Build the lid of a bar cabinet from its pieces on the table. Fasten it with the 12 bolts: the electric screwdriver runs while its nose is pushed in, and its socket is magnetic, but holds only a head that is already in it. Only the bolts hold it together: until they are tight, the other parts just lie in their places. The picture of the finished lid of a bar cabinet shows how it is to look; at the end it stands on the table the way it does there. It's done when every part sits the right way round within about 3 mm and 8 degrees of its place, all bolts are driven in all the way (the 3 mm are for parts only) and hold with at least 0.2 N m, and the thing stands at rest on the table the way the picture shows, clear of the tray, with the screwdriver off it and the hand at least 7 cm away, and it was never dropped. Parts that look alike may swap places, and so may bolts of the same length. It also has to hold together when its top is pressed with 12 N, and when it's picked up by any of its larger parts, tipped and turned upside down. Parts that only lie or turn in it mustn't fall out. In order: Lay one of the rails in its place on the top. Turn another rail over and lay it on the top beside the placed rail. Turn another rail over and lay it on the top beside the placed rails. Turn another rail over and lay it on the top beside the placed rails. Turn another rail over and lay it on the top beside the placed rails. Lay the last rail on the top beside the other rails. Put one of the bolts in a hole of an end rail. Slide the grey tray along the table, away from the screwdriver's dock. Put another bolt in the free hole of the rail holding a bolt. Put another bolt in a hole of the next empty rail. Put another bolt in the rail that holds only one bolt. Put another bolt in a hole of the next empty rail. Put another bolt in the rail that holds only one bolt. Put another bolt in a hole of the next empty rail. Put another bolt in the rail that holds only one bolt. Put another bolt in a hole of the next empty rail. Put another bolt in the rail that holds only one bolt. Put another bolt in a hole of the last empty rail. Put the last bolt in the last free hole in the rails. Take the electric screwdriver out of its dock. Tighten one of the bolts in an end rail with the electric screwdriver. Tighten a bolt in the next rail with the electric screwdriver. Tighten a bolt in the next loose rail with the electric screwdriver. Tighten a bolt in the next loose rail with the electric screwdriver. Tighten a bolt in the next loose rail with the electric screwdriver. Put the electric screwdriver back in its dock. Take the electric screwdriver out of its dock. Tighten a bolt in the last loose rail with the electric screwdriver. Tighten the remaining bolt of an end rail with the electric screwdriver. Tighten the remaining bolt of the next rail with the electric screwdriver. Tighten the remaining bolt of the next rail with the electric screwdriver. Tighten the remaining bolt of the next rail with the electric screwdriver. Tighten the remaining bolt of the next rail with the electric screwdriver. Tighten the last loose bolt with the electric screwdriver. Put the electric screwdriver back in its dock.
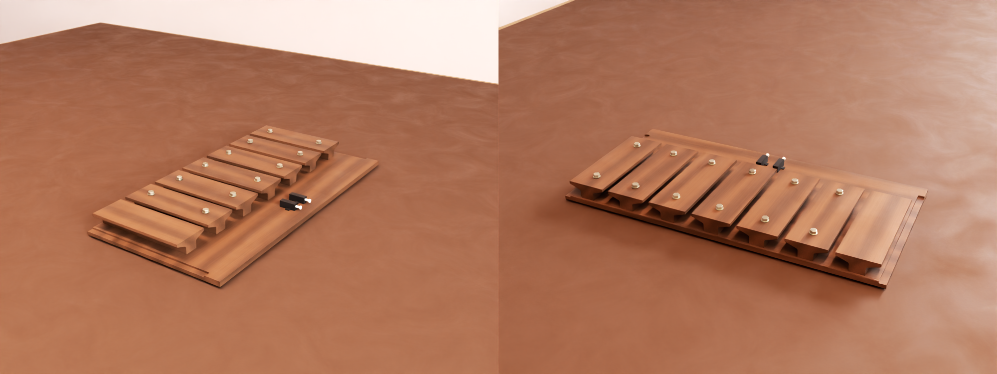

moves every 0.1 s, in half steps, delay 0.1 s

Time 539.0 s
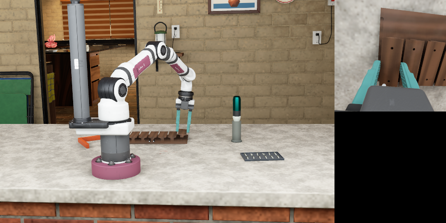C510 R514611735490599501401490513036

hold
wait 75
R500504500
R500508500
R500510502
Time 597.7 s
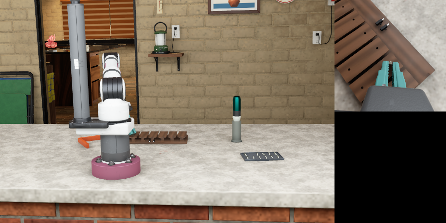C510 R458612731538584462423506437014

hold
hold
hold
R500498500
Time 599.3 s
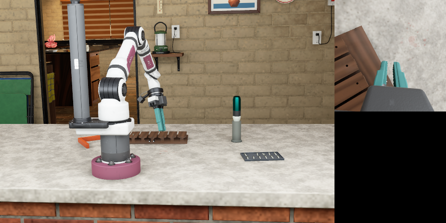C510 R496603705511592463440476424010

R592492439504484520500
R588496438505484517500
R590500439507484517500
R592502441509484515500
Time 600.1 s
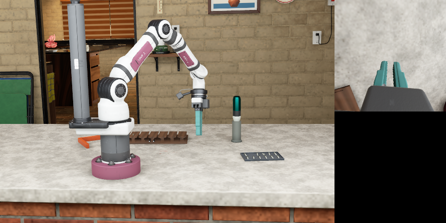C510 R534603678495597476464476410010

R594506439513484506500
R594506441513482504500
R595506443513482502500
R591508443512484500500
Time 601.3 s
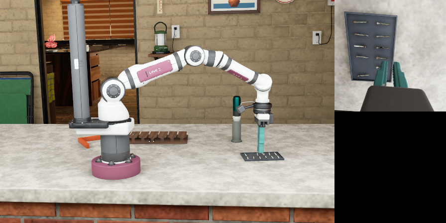C510 R585613642498600500496499400010

R513526495
R506522499
R502516500
R500514502
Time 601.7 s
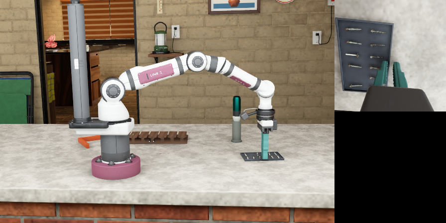C510 R587618641500600500497500400010

R500508502
hold
R502500500500500500490
hold
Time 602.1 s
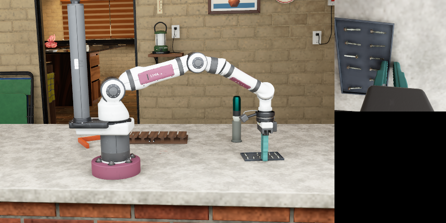C510 R587619641500600500497500400009

R500500500
hold
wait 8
R498500498
R496500499
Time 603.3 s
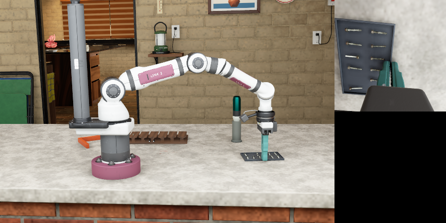C510 R587618642500600500497500400003

R491500498
R487500496
R482500493
R480500490
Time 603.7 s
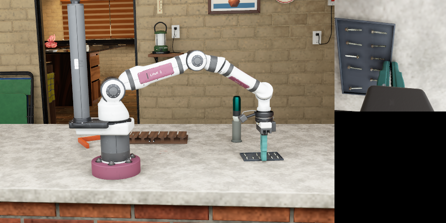C510 R586618641501600500496500400003

R475500489
R473500487
R471500487
R469502488
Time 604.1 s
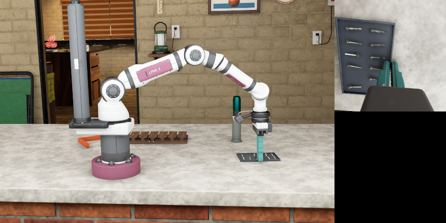C510 R581618639501600500496500400002

R467502486
R465502487
R464502485
R462498485
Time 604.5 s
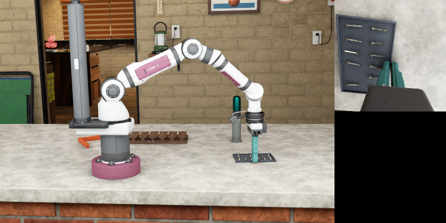C510 R576618637501600500496500400003

R462498483
R464498485
R464498485
R464498485
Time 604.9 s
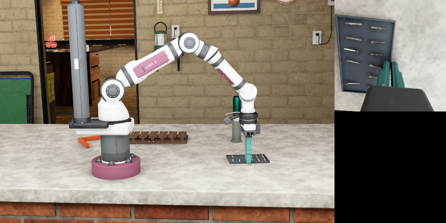C510 R569618634501600500496500400003

R466500484
R468500484
R468498484
R468498484
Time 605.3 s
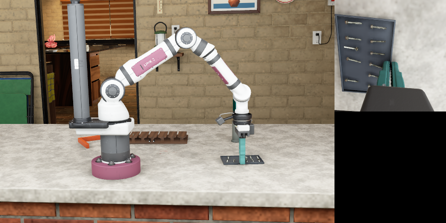C510 R563618631501600501496501400003

R471498485
R473498489498498502500
R473498489
R478500490
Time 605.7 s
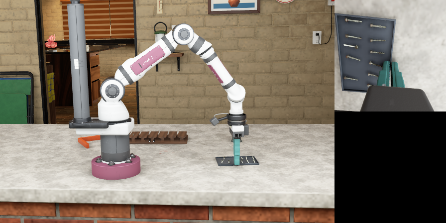C510 R558618629501600500496500400003

R482498491
R484498493
R489498494
hold
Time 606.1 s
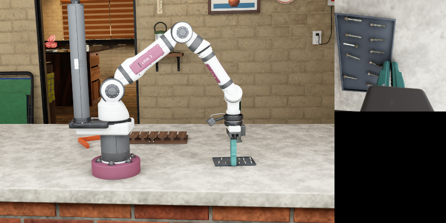C510 R556618628500600500496500400003

hold
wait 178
R498504498500498500515
R498504498500498500508
hold
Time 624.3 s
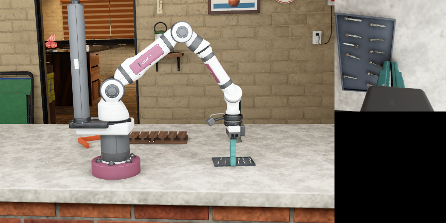C510 R556618627500600500496500400004

hold
hold
hold
R498498500
R498486500498500502500
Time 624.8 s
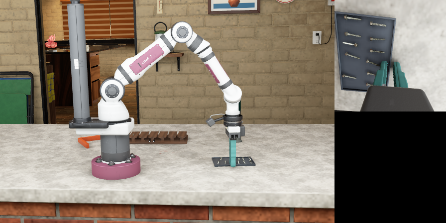C510 R555618627500600500497500400011

R500476502496496503500
R499474504493488507500
R496480509489482514500
R492486512485476519500
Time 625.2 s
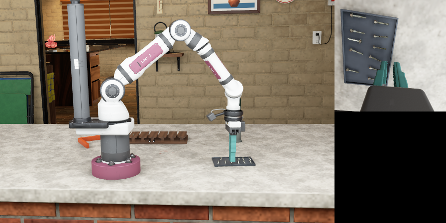C510 R555613628494600495505495400011

R490490512483472520500
R490492512483472520500
R492494512483472520500
R494494509484472522500
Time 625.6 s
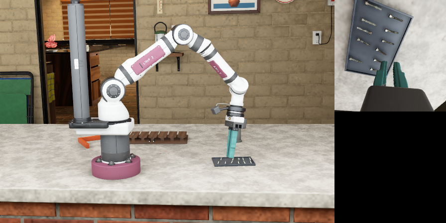C510 R553611631482596481526486405011

R492494510484472522500
R490496512483472520500
R490498512483472520500
R490498510483472520500
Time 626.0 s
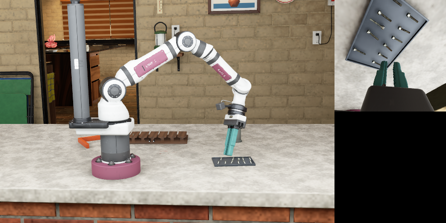C510 R552610633473590465548481414011

R490498510483472520500
R490498510482472520500
R492500510482472520500
R492500510483472520500
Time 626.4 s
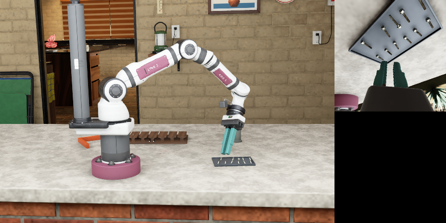C510 R551609636470580448567479429011

R492500510484472522500
R492500510484472522500
R492500512483472520500
R490500512483472520500
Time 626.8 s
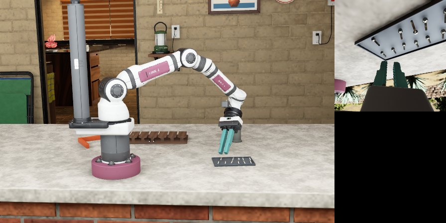C510 R549609638470569433583483446011

R490500512483472520500
R492502512483472520500
R492504510483474520500
R493504507485478517500
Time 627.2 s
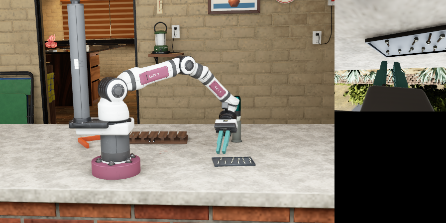C510 R548610641476556421593491466011

R495504505488482513500
R496508501493488507500
R495512495
hold
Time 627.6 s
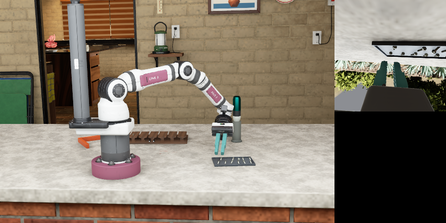C510 R547611642480550416597496475011

R500502498500498500500
hold
R500500500500500500500
hold
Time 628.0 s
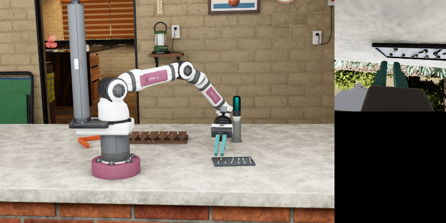C510 R547612641481550415597496475011

hold
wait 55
R499504496
R496510493
R496514491
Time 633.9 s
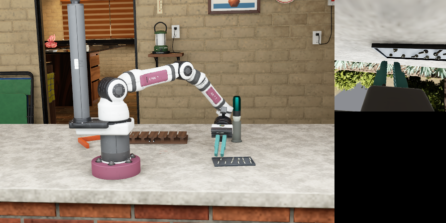C510 R546613640480550415597496475011

R498514490
R500512490
R500510492
R499508494
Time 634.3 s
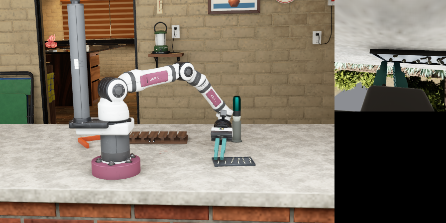C510 R546615638480550415597496475011

R499506496
R499504496
hold
hold
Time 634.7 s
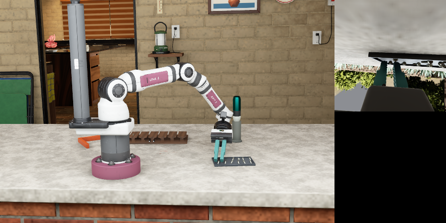C510 R546616638480550415597496475011

R500500500500502500489
hold
R500500500500500500500
hold
